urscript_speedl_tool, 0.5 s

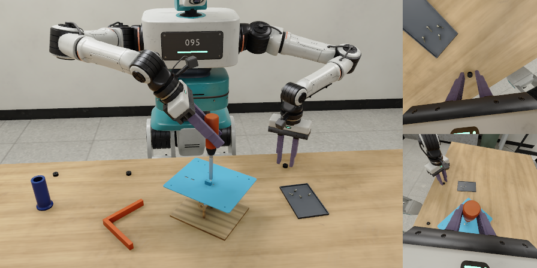R 41 487 833, 64 76 5, 8 0 -100, 37. L 291 715 1064, 3 100 6, -90 0 43, 32. Base. Camera 1503, 0 50 87, 100 0 0

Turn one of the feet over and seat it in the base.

speedl(in_tool([-0.007, -0.002, 0.012, 0.00, 0.00, 0.00]), a=5) # right
rq_move(200) # right
speedl(in_tool([0.002, -0.003, 0.024, 0.00, 0.00, 0.00]), a=5) # left
rq_move(254) # left
set_base([0.000, 0.000, 0.000])
